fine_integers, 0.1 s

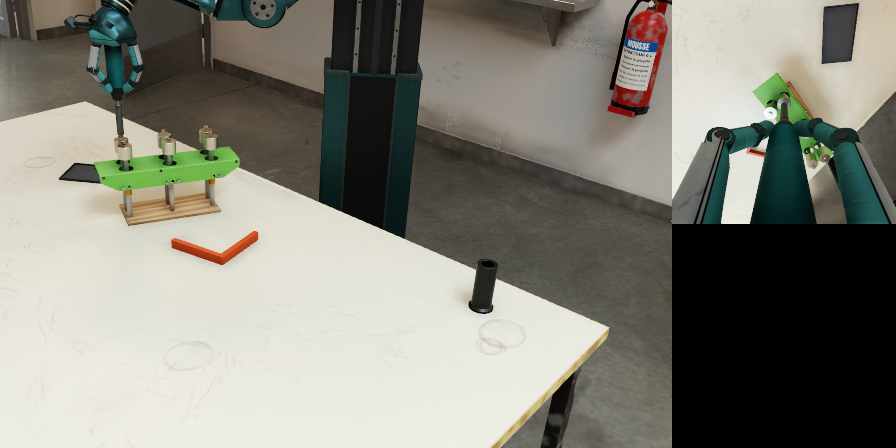R 142 -552 1061, 0 0 -100, -75 66 0, 26, tips 0 -22 152, 19 11 152, -17 10 151. Base. Camera 1713 -118 1572, -89 2 -46, 0 100 5
14241,-55166,106055,-13021,28587,-5,2550,0,-2171,15224,1890,1091,15216,-1700,981,15149,0,0,0

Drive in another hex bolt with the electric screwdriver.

14270,-55133,105833,-13026,28587,-8,1053,200,1219,13127,-1607,-2157,11667,1408,-523,12804,-31,1,6
